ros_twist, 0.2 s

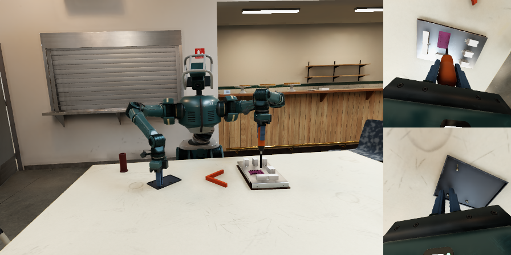R 551 -254 20, 0 0 -100, -96 27 0, 11. L 505 258 211, -1 0 -100, -100 6 1, 34. Base. Camera 1565 -147 467, -98 6 -18, 6 100 -4

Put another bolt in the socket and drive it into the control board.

right_twist: {linear: {x: -0.001, y: -0.001, z: -0.018}, angular: {x: 0.00, y: 0.00, z: 0.00}}
right_gripper: {position: 0.011}
left_twist: {linear: {x: 0.000, y: 0.000, z: 0.000}, angular: {x: 0.00, y: 0.00, z: 0.00}}
left_gripper: {position: 0.000}
cmd_vel: {linear: {x: 0.000, y: 0.000}, angular: {z: 0.00}}
